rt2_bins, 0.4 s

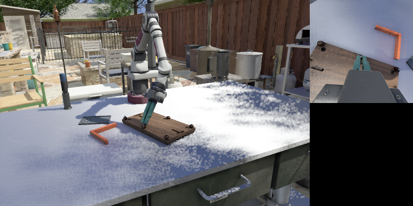R 464 -150 56, 22 -52 -82, -85 -51 10, 6. Camera 1343 -471 444, -88 37 -31, 40 92 -3

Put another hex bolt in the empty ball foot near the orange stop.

0 128 128 126 128 128 128 255
